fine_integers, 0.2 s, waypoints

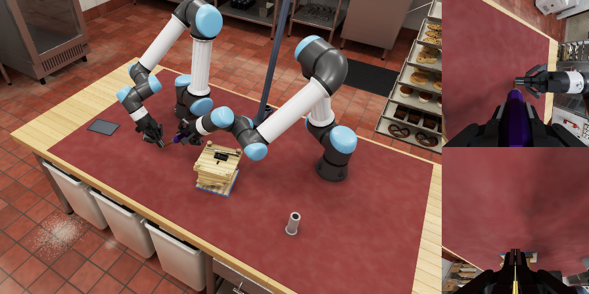R 419 -319 97, -1 60 -80, -100 0 1, 1. L 419 -176 209, 0 -72 -70, 0 -70 72, 30. Camera 1221 484 1143, -62 -36 -70, -52 86 2
41941,-31902,9699,-18533,18496,6293,144,41874,-17581,20876,23409,-36,30,3008

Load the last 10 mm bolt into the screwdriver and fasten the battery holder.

41843,-31939,9789,-18510,18484,6322,0,41876,-17660,20874,23318,-34,60,2032
